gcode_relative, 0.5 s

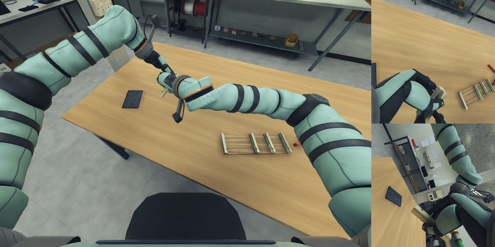R 517 66 266, 60 9 -79, 48 75 46, 18, tips 13 23 104, 18 52 105, 4 54 105. L 548 44 281, -54 -67 -51, -71 4 70, 15, tips 13 -24 104, 18 -52 105, 3 -50 105. Base. Head 0 48. Camera 145 1 582, 56 0 -83, 0 -100 0

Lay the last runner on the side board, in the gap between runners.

T1 G91 G1 X0.0 Y0.0 Z0.0 A0.0 B0.0 C0.0 S0.0
T1 M100 (thumb) 0.1 2.6 -0.3
T1 M100 (index) 0.1 -3.4 -0.2
T1 M100 (middle) 0.0 -5.3 -0.2
T2 G91 G1 X0.0 Y0.0 Z0.0 A0.0 B0.0 C0.0 S0.0
T2 M100 (thumb) 1.4 0.9 0.0
